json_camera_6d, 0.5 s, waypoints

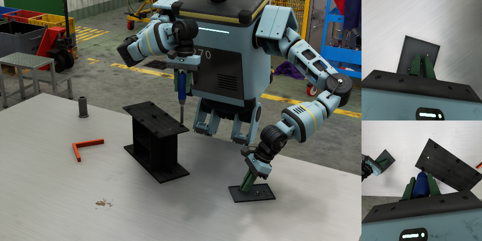R 5 -113 1718, -5 95 30, -96 -13 25, 29. L 228 236 1715, -43 85 30, -21 -42 88, 10. Base. Camera 966, 1 -91 -42
{"right": {"position": [0.005, -0.113, 1.718], "rotation": [-0.279, 0.271, -0.921, -0.959, -0.127, 0.252], "gripper": 0.029}, "left": {"position": [0.228, 0.236, 1.715], "rotation": [-0.877, -0.317, -0.360, -0.210, -0.421, 0.883], "gripper": 0.010}, "base": [0.000, 0.000, 0.000]}

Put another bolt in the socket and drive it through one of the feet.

{"right": {"position": [0.005, -0.110, 1.720], "rotation": [-0.279, 0.274, -0.920, -0.959, -0.128, 0.252], "gripper": 0.000}, "left": {"position": [0.228, 0.236, 1.715], "rotation": [-0.877, -0.320, -0.358, -0.208, -0.421, 0.883], "gripper": 0.010}, "base": [0.000, 0.000, 0.000]}
